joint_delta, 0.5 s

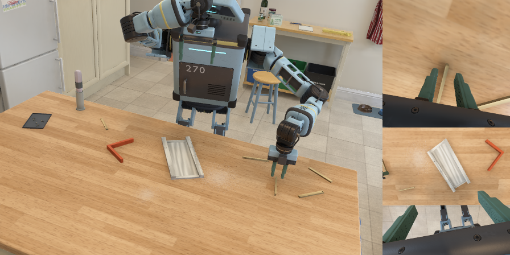R joints 132 11 -69 85 108 -115 82, 432 -19 1221, 0 0 -100, 0 -100 0, 110. L joints 73 53 -60 90 67 -86 25, 505 372 795, -1 0 -100, 9 100 0, 30. Torso joints 436. Base. Camera 1777 118 1665, -87 -8 -48, -14 99 8

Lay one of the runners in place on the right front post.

L494496499493495509498500 B500500500
